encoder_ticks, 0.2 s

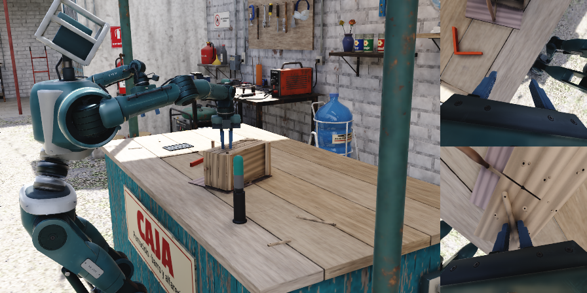R joints 102 -2 -119 44 -60 79 -26, 592 -22 170, 0 1 -100, 92 -40 0, 19. L joints 96 81 -77 113 -70 90 -35, 392 324 273, 12 -33 -94, -94 -34 0, 70. Torso joints 352. Base. Camera -166 -1598 599, 41 88 -24, 90 -43 -3
3212,2026,693,2554,1368,2946,1748,19,3143,2968,1167,3332,1257,3077,1650,70,352,0,0,2048

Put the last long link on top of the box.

3223,2025,699,2547,1372,2962,1744,26,3143,2968,1166,3332,1256,3077,1650,70,352,0,0,2048
